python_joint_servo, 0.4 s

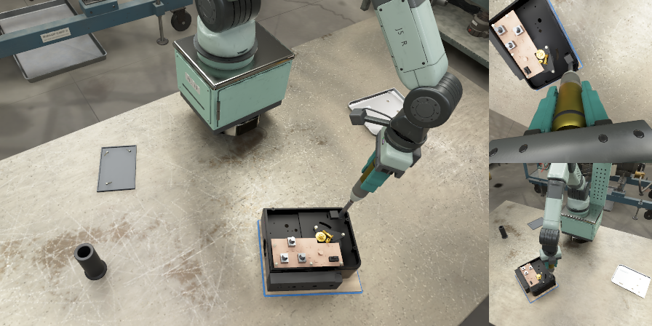R joints -3 37 6 99 -12 49 -24, 484 14 222, -5 -10 -99, -65 76 -4, 33. Camera 662 -489 829, -46 40 -80, 57 82 8
arm.servo_j([-0.055, 0.643, 0.106, 1.731, -0.205, 0.852, -0.416])
arm.gripper.move(0.033)

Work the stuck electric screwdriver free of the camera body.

arm.servo_j([-0.070, 0.636, 0.097, 1.745, -0.219, 0.835, -0.398])
arm.gripper.move(0.023)
